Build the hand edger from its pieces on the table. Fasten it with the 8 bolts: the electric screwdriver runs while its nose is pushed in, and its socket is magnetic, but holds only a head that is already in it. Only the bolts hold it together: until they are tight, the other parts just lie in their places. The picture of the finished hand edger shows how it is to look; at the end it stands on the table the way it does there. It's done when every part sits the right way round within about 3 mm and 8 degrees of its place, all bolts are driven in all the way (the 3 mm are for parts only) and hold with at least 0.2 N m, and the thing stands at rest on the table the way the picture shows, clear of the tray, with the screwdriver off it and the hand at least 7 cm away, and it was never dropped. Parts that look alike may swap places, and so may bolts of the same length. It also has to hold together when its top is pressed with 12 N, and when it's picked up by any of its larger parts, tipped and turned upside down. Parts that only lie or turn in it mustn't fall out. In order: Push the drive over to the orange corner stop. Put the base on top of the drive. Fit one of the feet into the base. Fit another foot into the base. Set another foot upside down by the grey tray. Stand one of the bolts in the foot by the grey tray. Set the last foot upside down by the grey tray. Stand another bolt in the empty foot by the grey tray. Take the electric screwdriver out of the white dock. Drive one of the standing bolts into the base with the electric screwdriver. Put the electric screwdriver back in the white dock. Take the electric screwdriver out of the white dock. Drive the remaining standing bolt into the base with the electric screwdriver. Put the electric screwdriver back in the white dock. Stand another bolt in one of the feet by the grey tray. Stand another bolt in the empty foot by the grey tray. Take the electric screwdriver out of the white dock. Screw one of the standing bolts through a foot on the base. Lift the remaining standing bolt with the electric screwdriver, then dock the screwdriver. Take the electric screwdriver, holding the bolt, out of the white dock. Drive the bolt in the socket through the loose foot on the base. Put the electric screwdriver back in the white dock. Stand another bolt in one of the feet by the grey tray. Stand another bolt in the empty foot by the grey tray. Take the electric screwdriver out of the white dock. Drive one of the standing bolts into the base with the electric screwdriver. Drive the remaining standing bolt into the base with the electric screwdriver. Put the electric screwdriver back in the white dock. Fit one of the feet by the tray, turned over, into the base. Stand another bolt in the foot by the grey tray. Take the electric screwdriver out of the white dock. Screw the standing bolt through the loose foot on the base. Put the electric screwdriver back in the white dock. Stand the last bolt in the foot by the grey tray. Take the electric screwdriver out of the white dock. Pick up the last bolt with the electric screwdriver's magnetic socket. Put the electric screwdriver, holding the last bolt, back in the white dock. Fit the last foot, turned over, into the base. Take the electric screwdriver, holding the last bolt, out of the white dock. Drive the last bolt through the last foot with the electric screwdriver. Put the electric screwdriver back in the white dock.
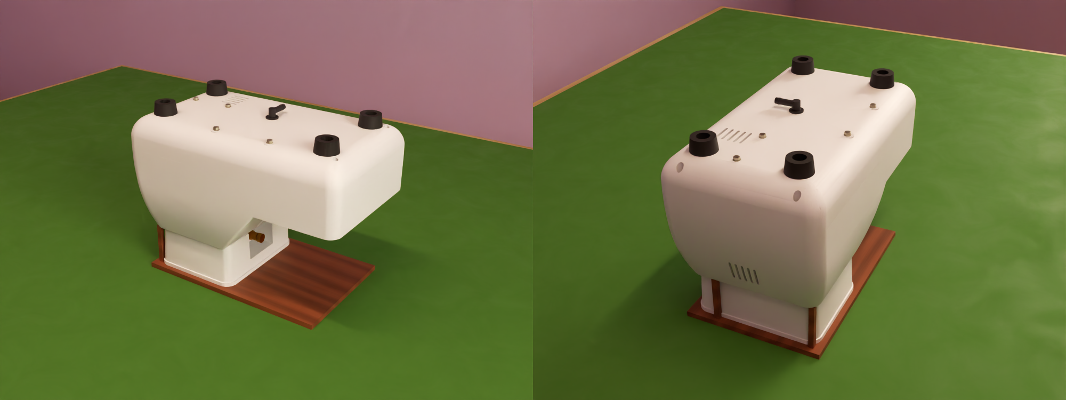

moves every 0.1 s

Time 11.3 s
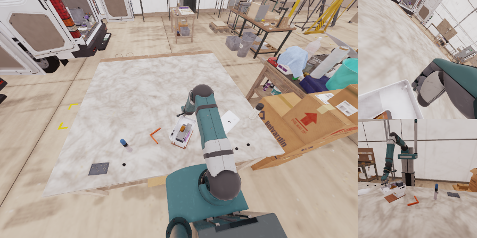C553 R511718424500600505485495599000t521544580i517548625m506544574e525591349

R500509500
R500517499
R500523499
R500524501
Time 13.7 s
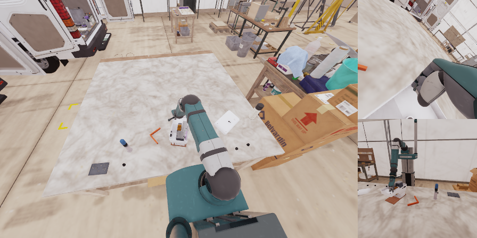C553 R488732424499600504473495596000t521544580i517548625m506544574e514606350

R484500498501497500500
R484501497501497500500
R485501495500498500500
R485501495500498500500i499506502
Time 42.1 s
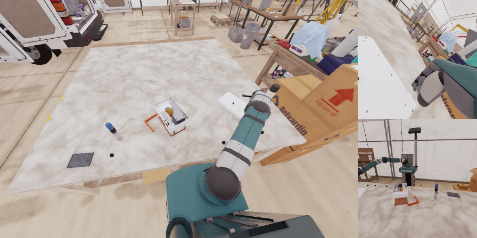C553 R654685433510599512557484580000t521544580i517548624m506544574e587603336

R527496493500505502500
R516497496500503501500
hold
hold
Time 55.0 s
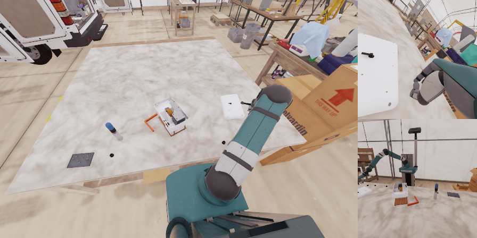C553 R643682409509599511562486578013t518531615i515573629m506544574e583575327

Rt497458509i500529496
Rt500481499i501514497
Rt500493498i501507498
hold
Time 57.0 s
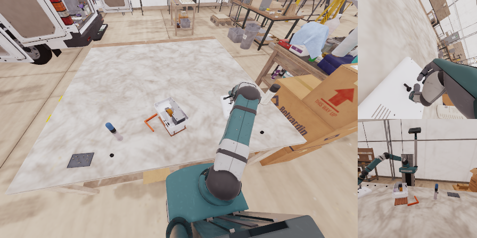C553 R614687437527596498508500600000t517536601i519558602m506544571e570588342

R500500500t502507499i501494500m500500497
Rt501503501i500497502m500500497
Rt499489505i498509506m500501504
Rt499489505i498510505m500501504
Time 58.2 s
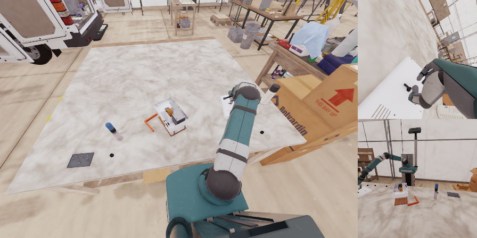C553 R614687437527596498508500600008t518531606i518564607m507543574e570588342

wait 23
R501502500
R502510500
R504517500
R504518500
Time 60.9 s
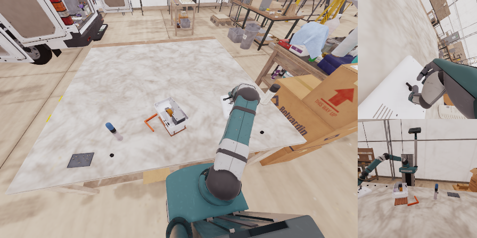C553 R615691437527596498508500600008t518531606i518564607m507543574e571591342

R502516499
R501513499
R502510499500501500500
hold
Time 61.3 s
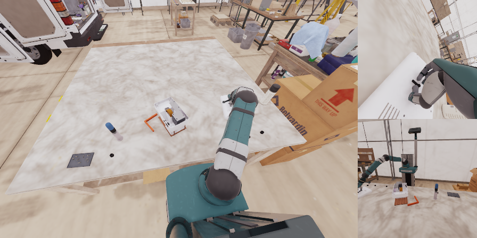C553 R616696437527596498508500600008t518531606i518564607m507543574e572595343

hold
hold
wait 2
R500501500
R500503500
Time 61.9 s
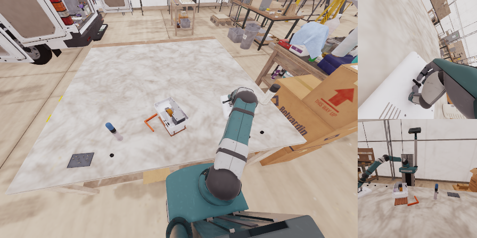C553 R616697437527596498509500600008t518531606i518564607m507543574e572595343

R501503500
R501503500
R501504500500500500500
hold
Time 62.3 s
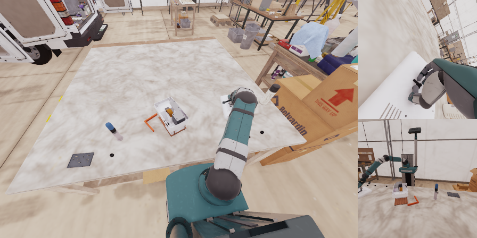C553 R616698437527596498509499600007t518531606i518563607m507543574e572596344

Ri499501502
Rt500504501i500497502
Rt500505498i500497499m500500499
Rt501511495i502491496m500500497
Rt502515492i503487493
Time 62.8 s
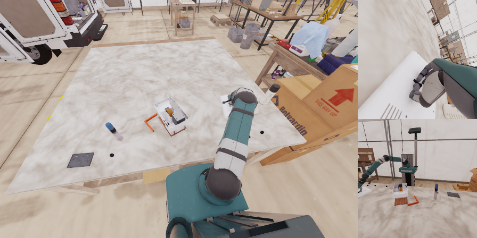C553 R616698437527596498509499600001t518535605i519559605m507543573e572596344

R501503499m500500497
Rt501512494i501491496m500500497
R501503500i500491496m500500497
Rt501511494i501490495m500500497
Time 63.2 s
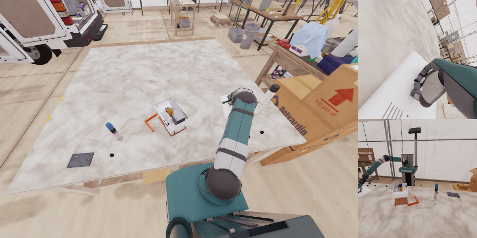C553 R616698437527596498509499600000t518539604i519555605m507543569e572596344

Rt502512494i502490495m500500497
R503504499t502513493i502490495m500500497
Rm500500497
R504504499
Rm500501498
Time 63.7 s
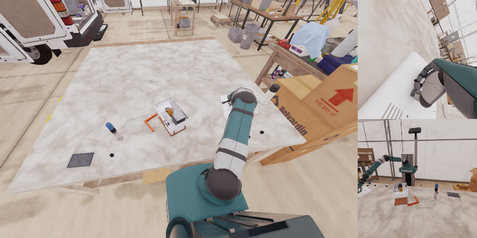C553 R616698438527596499509499600000t517539604i519555605m507543565e572596344

hold
Rm500501499
Rm500501499
hold
hold
hold
hold
hold
hold
hold
hold
hold
hold
hold
Rt503513493
hold
Ri502490494
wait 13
R503502499
R504496499
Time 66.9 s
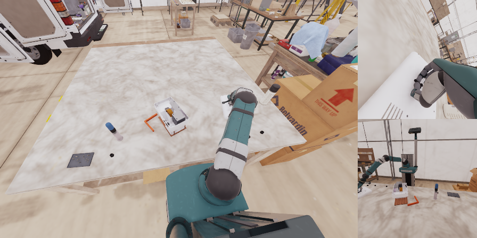C553 R616698437527596498509499600000t518539604i519555605m507545563e572596344

R504489500
R504483500t503514493i503488493
R501481499
R499483499i503487492
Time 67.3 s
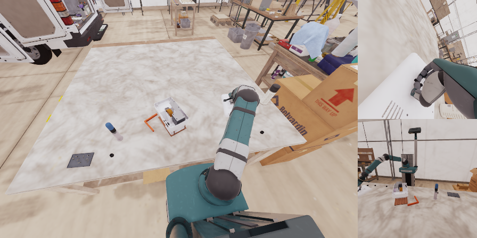C553 R616691437527596498509500600000t518540605i519556606m507545563e572592342

R493484499500499500500
R482484497
R471482495500498501500
R462481492500497501500t502513493
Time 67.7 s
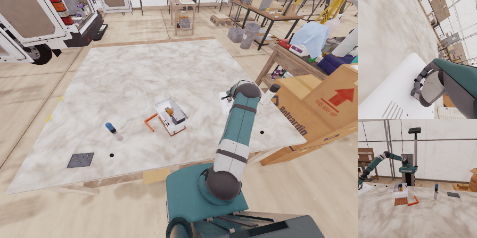C553 R607684436526596499506499600000t518540605i519555606m507545563e568584341

R456482491501496502500
R452482491501496502500
R451482491500496502500
R451483491500496502500
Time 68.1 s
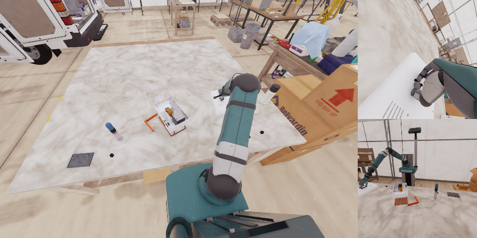C553 R587677432524597502500498600000t518540605i519555606m507545563e559571337

R452483491500495502500
R452483490500495502500
R452482489501495502500
R452482489501495502500
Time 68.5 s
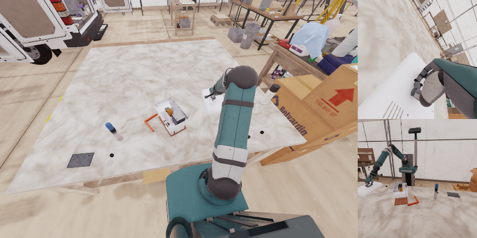C553 R569671428521598505493496600000t518540605i519555606m507545563e550561332

R452481488500495503500
R453479485500495503500
R454478481500495502500
R457478477500495502500t502512493
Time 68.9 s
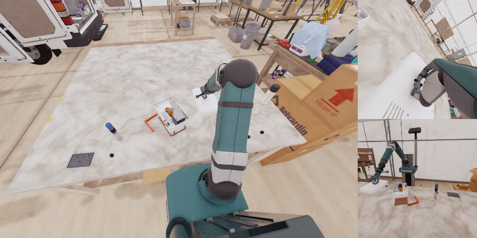C553 R549662421517598507486495599000t518540605i519555606m507545563e542552325

R459479475500495502500
R459480477499495503500
R458480477499495503500i503487491
R458480475500495503500
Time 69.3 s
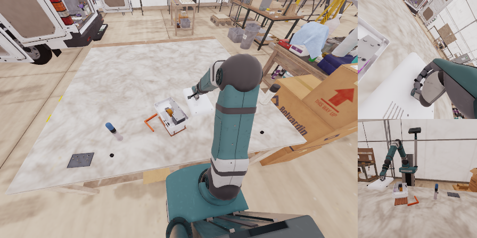C553 R529652410513599509478494597000t518540605i519555606m507545563e536544314

R458479474500494502500
R459479475499494502500
R463481479499495502500
R472485484499496502500t502512494
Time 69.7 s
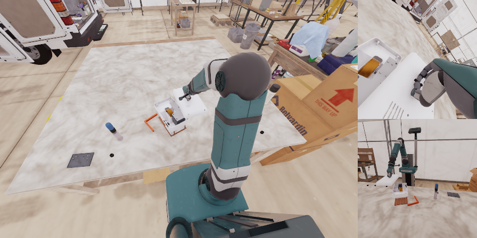C553 R513644400509599510470494595000t518540605i519555606m507545563e532538303

R482490490500497501500
R491495495
R497498499
Ri503486490
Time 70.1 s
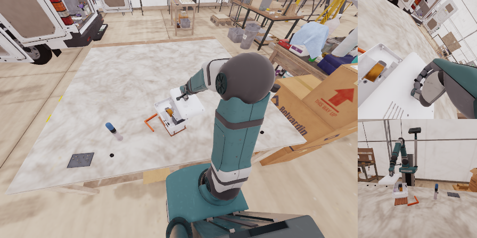C553 R510643398508599510468493595000t518540605i519555606m507545563e531537299

hold
hold
hold
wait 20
Ri503486489
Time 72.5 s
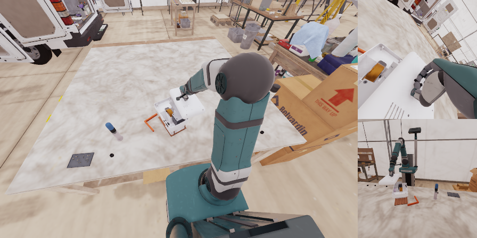C553 R510643398508599510468493595000t518540605i519555606m507545563e531537300

hold
hold
Rt502511495
hold
